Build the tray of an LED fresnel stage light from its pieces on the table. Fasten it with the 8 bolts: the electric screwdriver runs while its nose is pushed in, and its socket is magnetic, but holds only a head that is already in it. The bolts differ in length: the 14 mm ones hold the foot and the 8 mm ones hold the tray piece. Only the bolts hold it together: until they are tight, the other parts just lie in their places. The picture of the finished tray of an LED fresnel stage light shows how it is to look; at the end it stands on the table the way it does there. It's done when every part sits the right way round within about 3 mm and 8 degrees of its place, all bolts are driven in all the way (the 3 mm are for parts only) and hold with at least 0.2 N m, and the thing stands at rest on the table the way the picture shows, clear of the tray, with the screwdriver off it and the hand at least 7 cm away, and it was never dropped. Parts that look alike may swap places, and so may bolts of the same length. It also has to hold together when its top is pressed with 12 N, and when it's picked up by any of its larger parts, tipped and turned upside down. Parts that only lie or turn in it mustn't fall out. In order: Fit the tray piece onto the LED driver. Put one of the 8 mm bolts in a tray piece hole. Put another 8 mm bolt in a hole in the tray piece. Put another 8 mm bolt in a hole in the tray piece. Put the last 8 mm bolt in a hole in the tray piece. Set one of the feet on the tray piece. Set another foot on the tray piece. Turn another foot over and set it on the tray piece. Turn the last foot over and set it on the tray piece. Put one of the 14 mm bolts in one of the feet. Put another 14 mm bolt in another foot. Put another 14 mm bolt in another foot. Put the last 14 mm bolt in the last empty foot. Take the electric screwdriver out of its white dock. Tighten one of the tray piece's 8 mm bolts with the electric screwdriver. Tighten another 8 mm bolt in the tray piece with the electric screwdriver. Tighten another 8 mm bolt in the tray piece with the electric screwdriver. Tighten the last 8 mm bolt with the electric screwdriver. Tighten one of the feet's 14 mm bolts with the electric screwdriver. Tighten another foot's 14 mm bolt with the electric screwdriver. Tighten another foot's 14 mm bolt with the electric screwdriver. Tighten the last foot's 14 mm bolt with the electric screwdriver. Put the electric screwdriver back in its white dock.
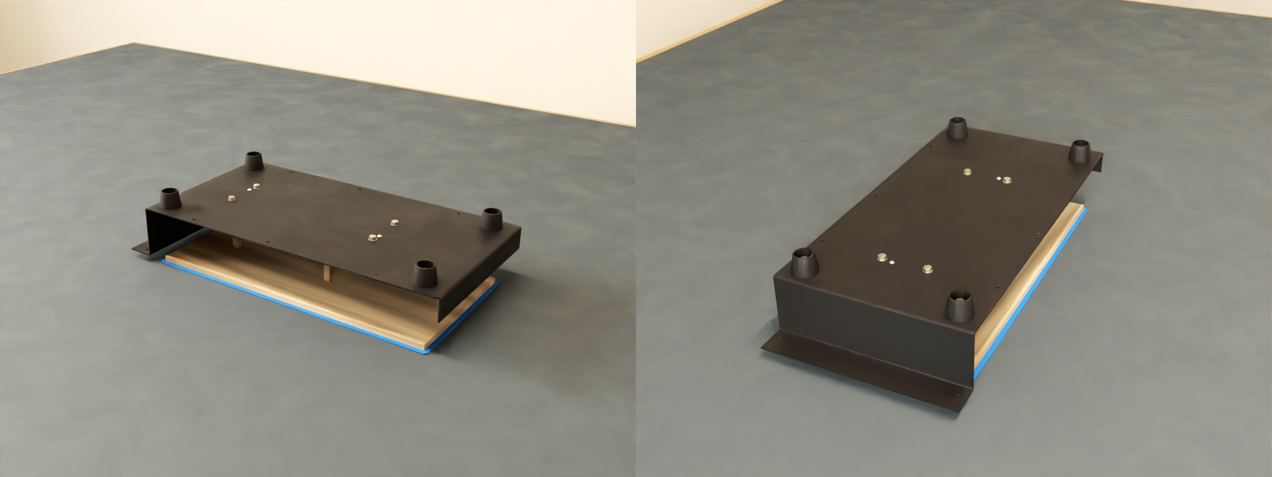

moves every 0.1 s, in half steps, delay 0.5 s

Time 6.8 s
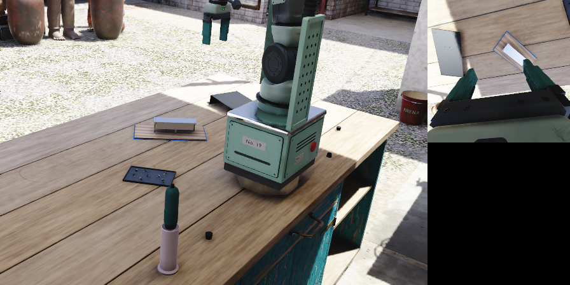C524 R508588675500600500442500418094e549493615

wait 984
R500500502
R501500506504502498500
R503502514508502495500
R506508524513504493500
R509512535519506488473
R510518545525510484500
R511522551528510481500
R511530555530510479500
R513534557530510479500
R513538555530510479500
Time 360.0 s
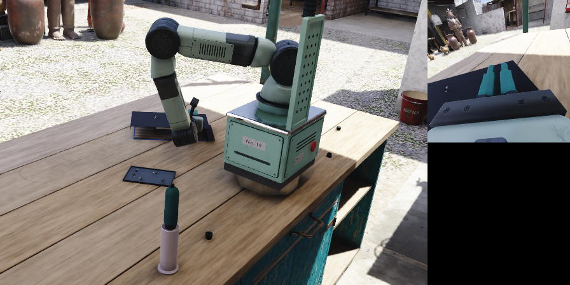C524 R493654669508505600600501492013e470571600

R435500428466486497500
R440504423466486497500
R448508419465484495500
R456510416465484493500
R466512413463484493500
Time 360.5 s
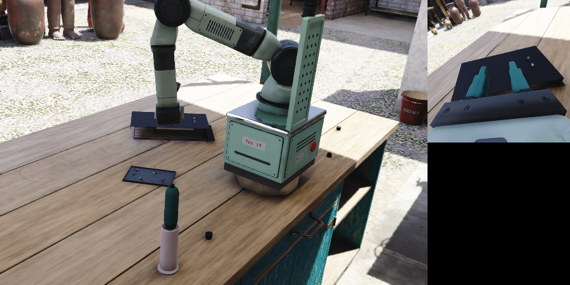C524 R471648655495533594600501505042e476547597

R473514410465484493500e517474512
R483516409467484491500
R489522407467484489500
R495526404465484489500
R501530403467486489500
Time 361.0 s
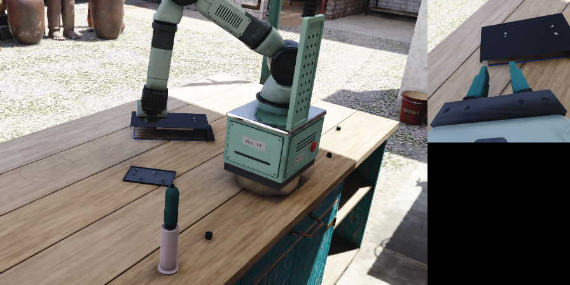C524 R456649633485561578598500518042e483534597

R509534401469486487500
R513538400469486487500
R514538414473488489500
R517542428479490490500
R515542446483492494500
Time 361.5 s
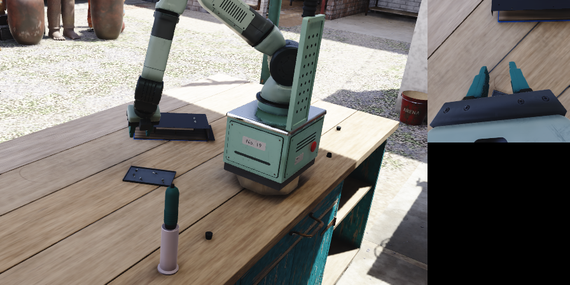C524 R452654608482584552594500533042e486530599

R511536465489494495500
R504526484
R501518492
R500510498498500500500
hold
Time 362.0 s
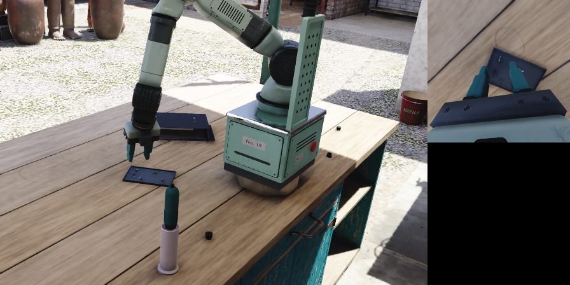C524 R454663586487595528590500543042e482535598

hold
R500500500
hold
hold
hold
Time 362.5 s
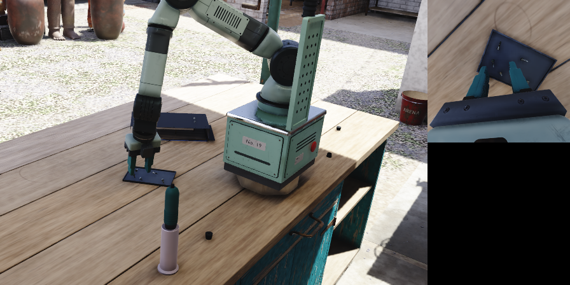C524 R456671579489597522589500546042e479540597

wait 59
R500500500500500500471
R500502500500496500500
R500506500500488500500
R500508498500484500500
R500506498500484500500
R502508498500488500500
R502510500500494500500
R500512500
